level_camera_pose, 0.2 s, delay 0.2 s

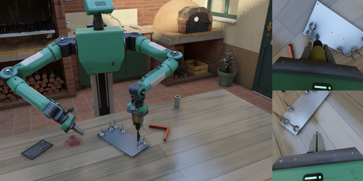R -322 776 1127, 71 71 -1, -1 0 -100, 2. L -5 737 1152, -1 100 -1, -90 0 43, 34. Base. Camera 1637, -1 42 91, 100 2 0
R420694532571571499499500400002 L499684538499600499410500543034 B500500500

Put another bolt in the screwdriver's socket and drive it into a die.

R420694532571571499499501400000 L499685538500600499410500543000
